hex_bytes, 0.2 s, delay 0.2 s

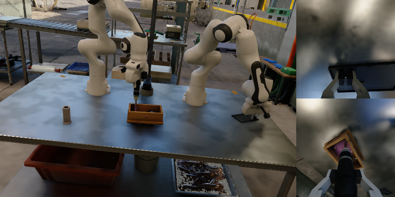R -22 483 1284, 1 100 -1, 46 0 89, 34. L 754 683 1373, 0 100 4, -96 1 -28, 6. Camera 1460, 3 40 91, 100 -9 0

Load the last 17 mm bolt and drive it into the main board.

806803807800800800B207F780880B800800800BD4
